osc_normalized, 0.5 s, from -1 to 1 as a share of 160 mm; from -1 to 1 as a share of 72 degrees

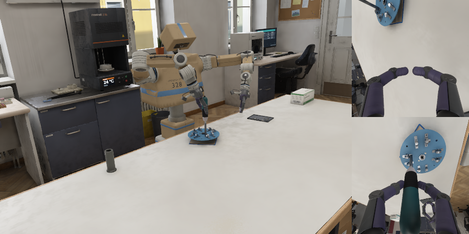R 469 -174 187, 14 36 -92, -94 35 0, 24, tips 0 -19 145, 0 21 146. L 466 143 100, 28 -56 -78, -60 54 -60, 7, tips 0 12 130, 0 -11 131. Base. Camera 1536 -1215 643, -75 59 -31, 63 77 -7

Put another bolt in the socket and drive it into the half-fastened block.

[0.000, 0.000, 0.000, 0.000, 0.000, 0.000, 0.86, 0.000, 0.000, 0.000, 0.000, 0.000, 0.000, 0.061, 0.679, -0.124, 0.329, -0.038, -0.342, 0.88, 0.000, 0.000, 0.000, 0.000, 0.000, 0.000, 0.000, 0.000, 0.000]
